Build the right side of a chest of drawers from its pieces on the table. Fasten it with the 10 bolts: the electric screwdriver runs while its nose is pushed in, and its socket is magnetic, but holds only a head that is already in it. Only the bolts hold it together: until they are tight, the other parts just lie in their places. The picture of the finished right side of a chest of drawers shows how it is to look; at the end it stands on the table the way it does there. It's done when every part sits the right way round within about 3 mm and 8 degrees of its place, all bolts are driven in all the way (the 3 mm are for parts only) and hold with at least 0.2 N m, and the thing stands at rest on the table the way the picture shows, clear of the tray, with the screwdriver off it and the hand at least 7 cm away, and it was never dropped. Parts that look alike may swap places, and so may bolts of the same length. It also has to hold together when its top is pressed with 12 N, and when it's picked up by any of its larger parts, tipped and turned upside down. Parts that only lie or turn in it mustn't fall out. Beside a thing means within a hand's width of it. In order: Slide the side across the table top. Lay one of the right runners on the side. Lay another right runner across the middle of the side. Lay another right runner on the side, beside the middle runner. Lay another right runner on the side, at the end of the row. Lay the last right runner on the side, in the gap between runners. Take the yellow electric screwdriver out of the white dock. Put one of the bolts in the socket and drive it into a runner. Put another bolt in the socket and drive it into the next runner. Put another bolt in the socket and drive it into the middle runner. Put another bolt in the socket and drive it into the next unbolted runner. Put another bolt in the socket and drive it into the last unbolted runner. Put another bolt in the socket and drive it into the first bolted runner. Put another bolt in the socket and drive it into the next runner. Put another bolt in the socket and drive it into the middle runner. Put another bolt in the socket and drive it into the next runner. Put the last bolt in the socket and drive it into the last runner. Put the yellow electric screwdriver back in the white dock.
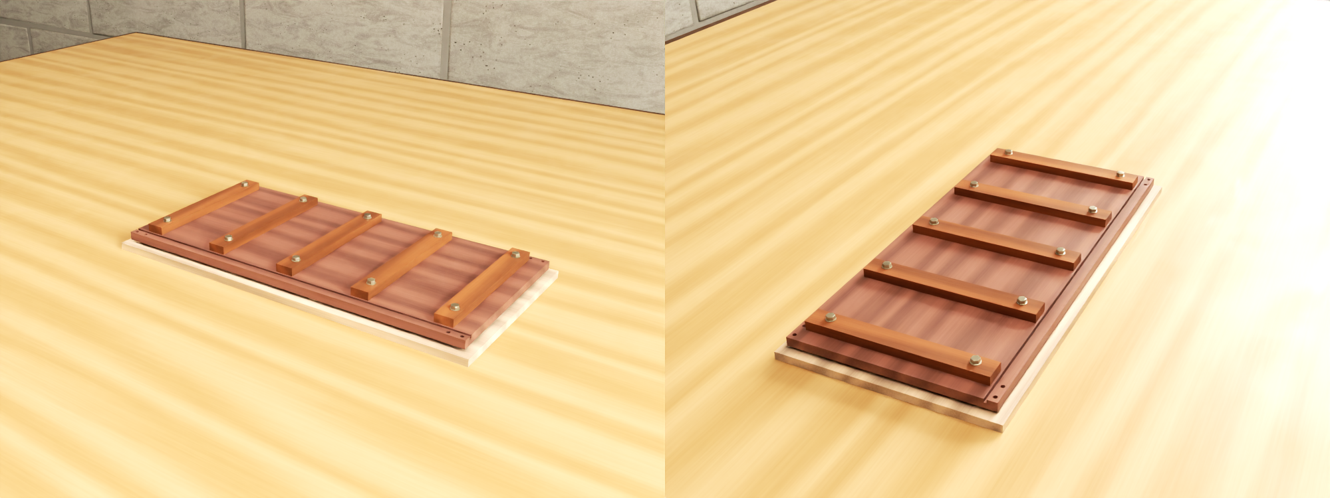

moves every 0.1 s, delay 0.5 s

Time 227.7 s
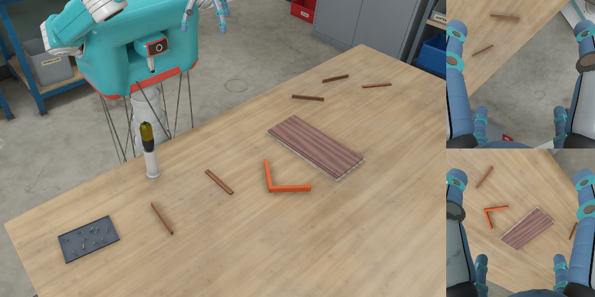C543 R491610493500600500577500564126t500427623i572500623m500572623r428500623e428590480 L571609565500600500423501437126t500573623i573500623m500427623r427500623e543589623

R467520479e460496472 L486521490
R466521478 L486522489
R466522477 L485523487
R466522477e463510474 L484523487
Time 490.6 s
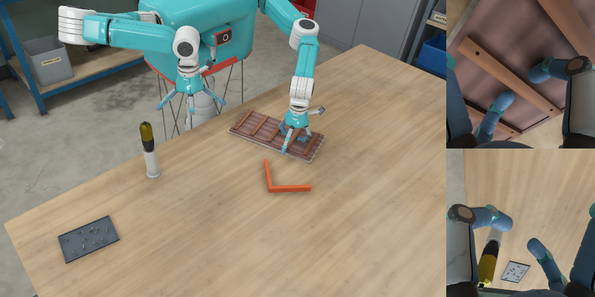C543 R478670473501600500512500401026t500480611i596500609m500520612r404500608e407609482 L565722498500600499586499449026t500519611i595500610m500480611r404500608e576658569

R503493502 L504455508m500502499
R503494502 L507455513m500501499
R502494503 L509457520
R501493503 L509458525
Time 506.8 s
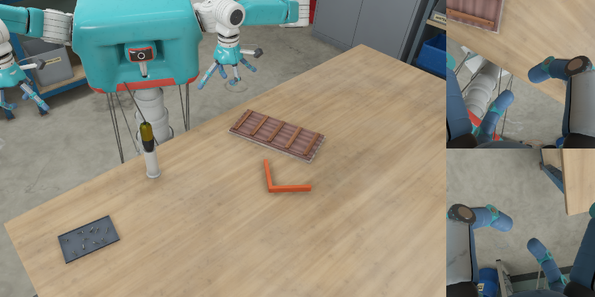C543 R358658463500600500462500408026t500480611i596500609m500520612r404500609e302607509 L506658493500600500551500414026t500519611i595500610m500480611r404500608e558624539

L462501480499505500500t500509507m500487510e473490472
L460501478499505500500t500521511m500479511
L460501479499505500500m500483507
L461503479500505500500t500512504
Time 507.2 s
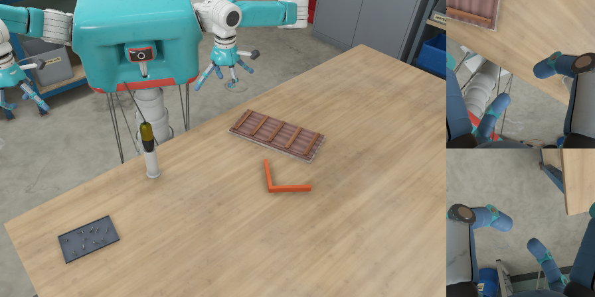C543 R358658463500600500462500408026t500480611i596500609m500520612r404500609e302607509 L502659491500600500549500413039t500526612i595500610m500474611r404500608e556624535

L461503479500505500500
L461503480500505500500
L461502480499505501500m500499500
L463502479499505501500
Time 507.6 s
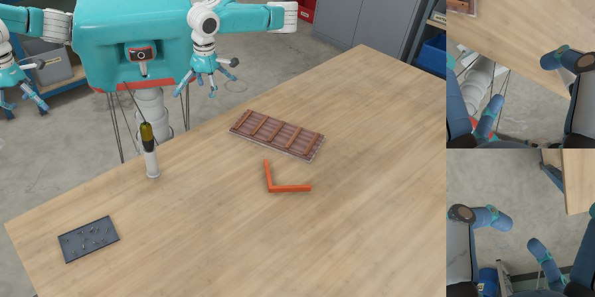C543 R358658463500600500462500408026t500480611i596500609m500520612r404500609e302607509 L487660482500600500543500410065t500539619i595500610m500460620r404500608e545621523

L463503478499505500500
L465502480499505500500
L469501483499504500500
L477499488499503500500
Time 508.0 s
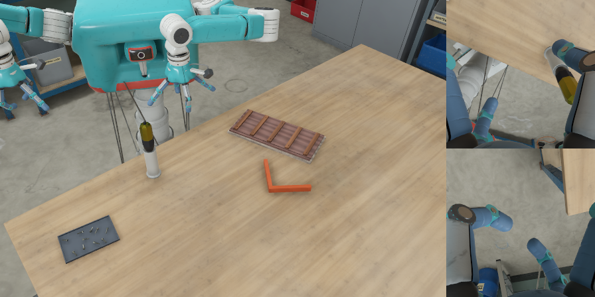C543 R358658463500600500462500408026t500480611i596500609m500520612r404500609e302607509 L470662473500600500537500407087t500550623i595500610m500450623r404500608e529622512

L485499493
L492498497
hold
hold
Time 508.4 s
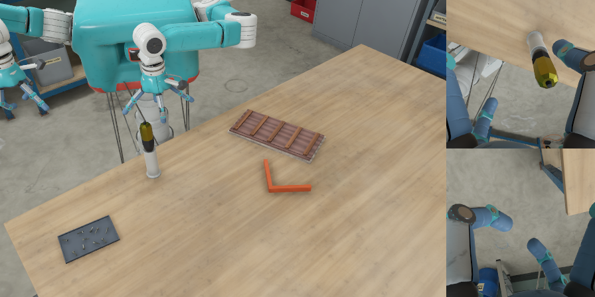C543 R358658463500600500462500408026t500480611i596500609m500520612r404500609e302607509 L455664464500600500530500404087t500550623i595500610m500450623r404500608e513623505

hold
hold
hold
Lt500503501i499500501m500497501r503500503
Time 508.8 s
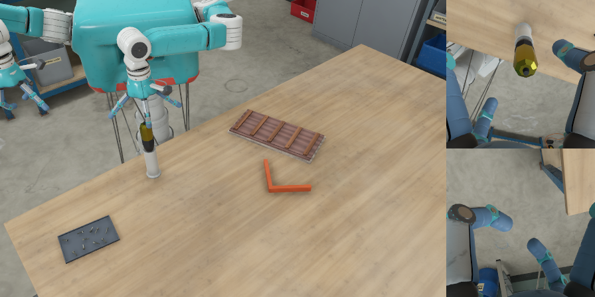C543 R358658463500600500462500408026t500480611i596500609m500520612r404500609e302607509 L447664460500600499527499404087t500550623i595500610m500450623r404500608e504623503

Lt500510502i492500506m500490502r510500508
Lt500516501i484500511m500483501r518500512
Lt500518499i480500511m500482499r520500512
Li485500508r515500508
Lt500507499
Lt500502500
hold
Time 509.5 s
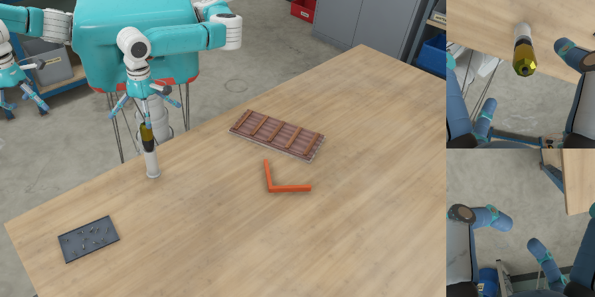C543 R358658463500600500462500408026t500480611i596500609m500520612r404500609e302607509 L447664460500600499527499404095t500554624i593500611m500446624r406500611e504623503

Lm500499500
hold
hold
hold
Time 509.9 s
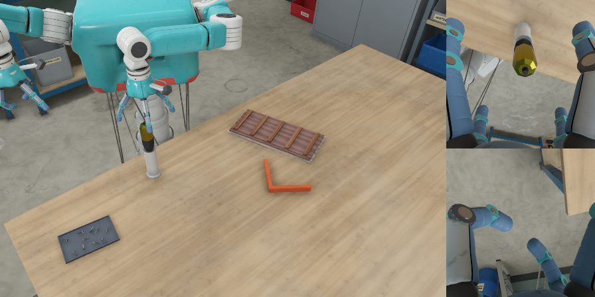C543 R358658463500600500462500408026t500480611i596500609m500520612r404500609e302607509 L447664460500600499527499404126t500572623i574500622m500429623r426500623e504623503

hold
hold
hold
hold
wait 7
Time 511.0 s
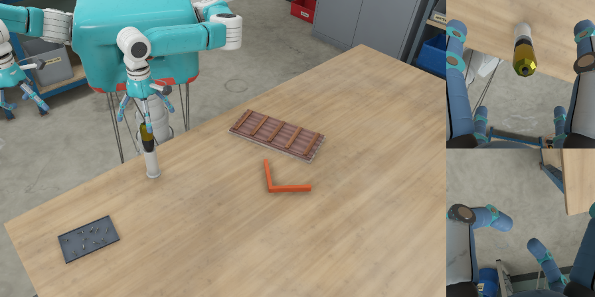C543 R358658463500600500462500408026t500480611i596500609m500520612r404500609e302607509 L447664460500600499527499404126t500573624i573500623m500427623r427500623e504623503

hold
hold
hold
hold
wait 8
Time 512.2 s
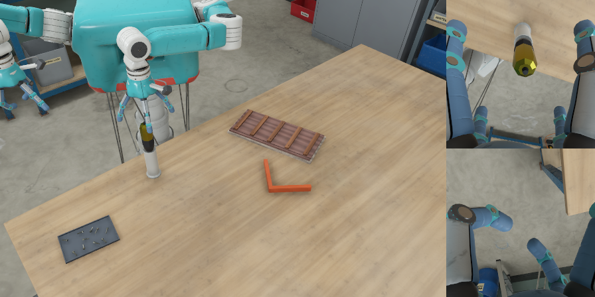C543 R358658463500600500462500408026t500480611i596500609m500520612r404500609e302607509 L447664460500600499527499404126t500573624i573500623m500427623r427500623e504623503

L499499501500503500500
L498500500500508500500
L496504500500513500500
L495509500500519500500
L495516500500521501500
L497524500500515501500
L499530500500507500500
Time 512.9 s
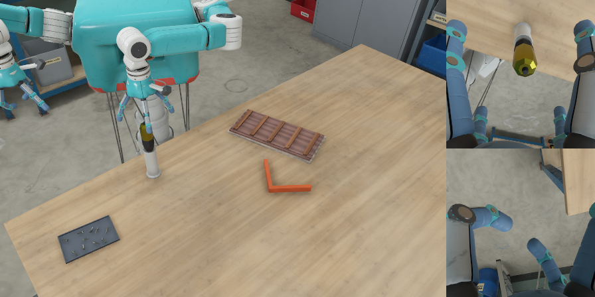C543 R358658463500600500462500408026t500480611i596500609m500520612r404500609e302607509 L447665460500600499524499403126t500573624i573500623m500427623r427500623e504623503

L500530500
L500527500
L499522501
L499516501
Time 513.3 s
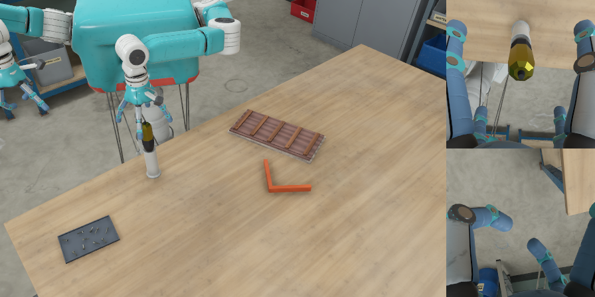C543 R358658463500600500462500408026t500480611i596500609m500520612r404500609e302607509 L445670459499600500498500400126t500573624i573500623m500427623r427500623e503626502

L499510501
L499505501
hold
hold
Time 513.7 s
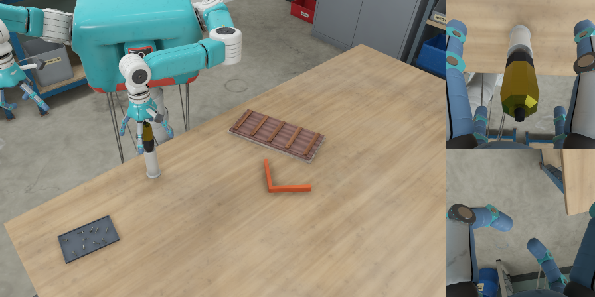C543 R358658463500600500462500408026t500480611i596500609m500520612r404500609e302607509 L445683459500600500494500400126t500573624i573500623m500427623r427500623e504633501

hold
hold
hold
L500499501
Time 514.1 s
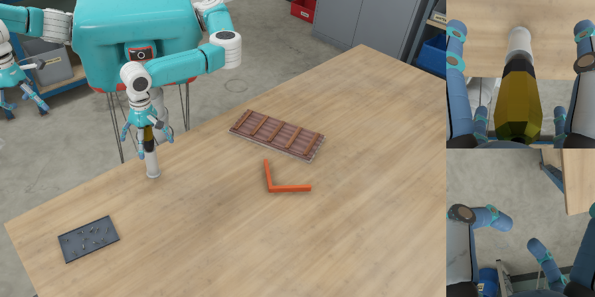C543 R358658463500600500462500408026t500480611i596500609m500520612r404500609e302607509 L445688459499600500494500400126t500573624i573500623m500427623r427500623e504636501

L500500501
L500502501
L500503501
L500503501
L501502501
L501502501
L501503501
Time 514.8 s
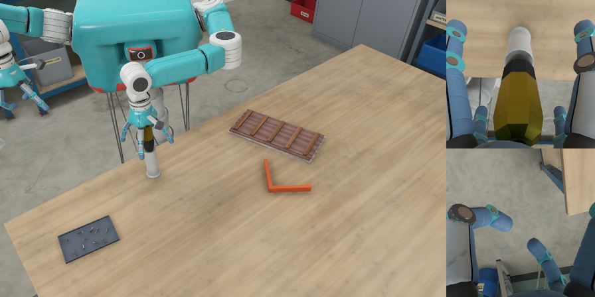C543 R358658463500600500462500408026t500480611i596500609m500520612r404500609e302607509 L445688459499600500494500400126t500573624i573500623m500427623r427500623e504637501

L500498501
hold
hold
hold
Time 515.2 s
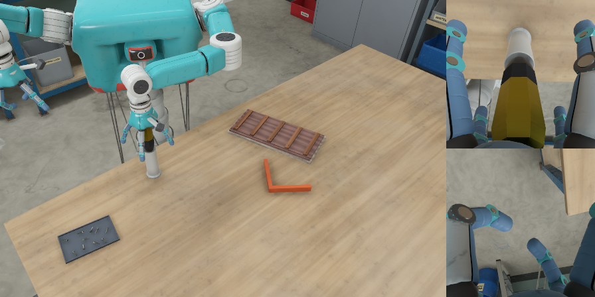C543 R358658463500600500462500408026t500480611i596500609m500520612r404500609e302607509 L445690459499600500494500400126t500573624i573500623m500427623r427500623e504638501

hold
hold
hold
Lt500492500i492500500m500508500r508500500
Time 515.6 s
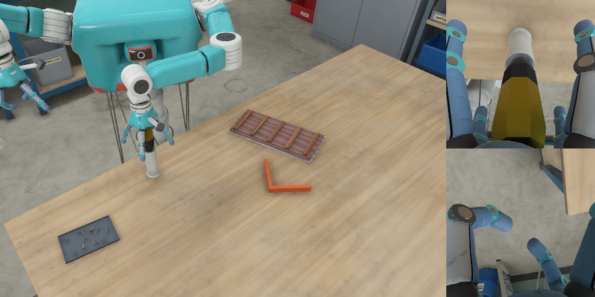C543 R358658463500600500462500408026t500480611i596500609m500520612r404500609e302607509 L445690459499600500495500400126t500573624i573500623m500427623r427500623e504637501

Lt500488500i488500500m500512500r512500500
Li489500500m500511500r511500500
Lt500492499i490500499m500510499r510500499
Lt500494500i489500500m500511500r511500500
Lt500494500i489500500m500511500r511500500
Lt500495500i488500500m500512500r512500500
Lt500494500i489500500m500512500r511500500
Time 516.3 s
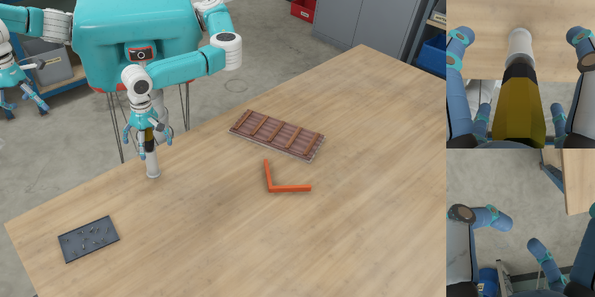C543 R358658463500600500462500408026t500480611i596500609m500520612r404500609e302607509 L445690459499600500495500400113t500563624i564500624m500437624r437500624e504638501

Lt500493500i488500500m500512500r512500500
Lt500492500i488500500m500512500r512500500
Lt500491500i488500500m500512500r512500500
Lt500491500i489500500m500507500r511500500
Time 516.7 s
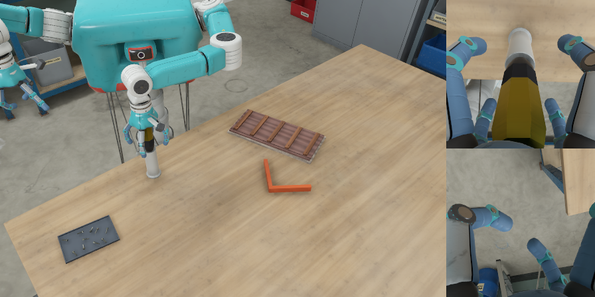C543 R358658463500600500462500408026t500480611i596500609m500520612r404500609e302607509 L445690459499600500494500400093t500555624i551500623m500449623r449500623e504638501

Lt500489500i494500500m500506500r506500500
Lt500488500i496500500m500504500r504500500
Lt500497499i495500499m500505499r505500499
Lt500487496i480500493m500520493r520500493
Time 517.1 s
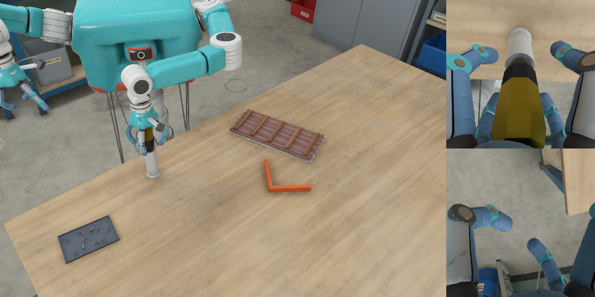C543 R358658463500600500462500408026t500480611i596500609m500520612r404500609e302607509 L445690459499600500494500400071t500547624i538500623m500463623r462500623e504638501

Lt500478490i468500483m500532483r532500483
Lt500477490i467500481m500532482r532500481
Lt500505503i508500502m500489503r489500503
Lt500498501i489500497m500508498r508500498
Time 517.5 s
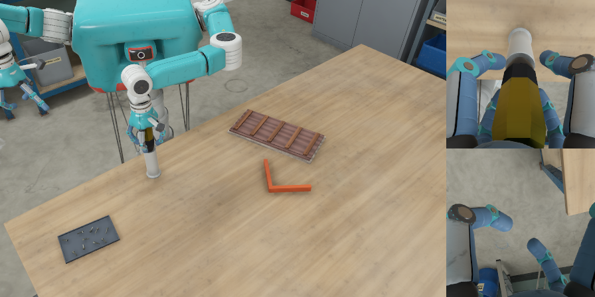C543 R358658463500600500462500408026t500480611i596500609m500520612r404500609e302607509 L445690459499600500494500400050t500534624i529500623m500470623r471500623e504638501

Lt500485494i473500484m500525486r525500486
Lt500473484i460500469m500538471r538500471
Lt500476485i461500470m500536472
hold
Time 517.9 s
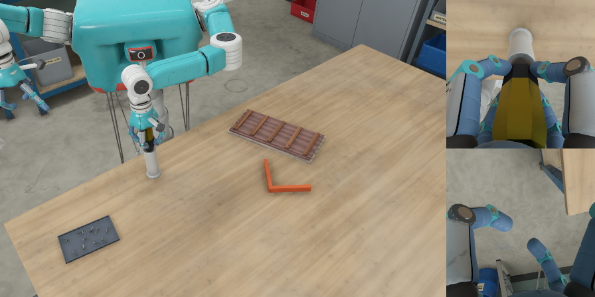C543 R358658463500600500462500408026t500480611i596500609m500520612r404500609e302607509 L445690459500600500495500400028t500522619i522500621m500481620r481500620e504638501

Lm500535473r535500473
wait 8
L499496500
L500493501
L499485501r535500472
L499476501
L500467502
L501462502
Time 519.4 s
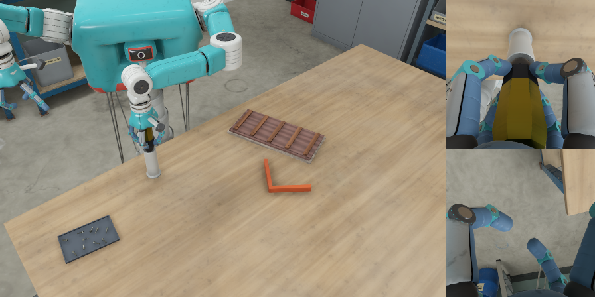C543 R358658463500600500462500408026t500480611i596500609m500520612r404500609e302607509 L445690459500600500495500400027t500521620i521500621m500481620r482500620e504638501

R500499501 L501460501
L499458501
L500457501
L500458500
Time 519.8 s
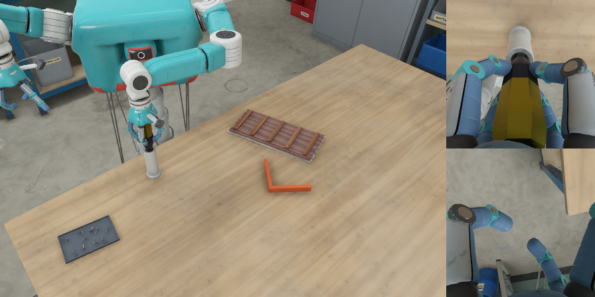C543 R358658463500600500462500408026t500480611i596500609m500520612r404500609e302607509 L445685459499600500494500400027t500521620i521500621m500481620r482500620e504635501

L500466500
L499477501
L500487501
L500493501
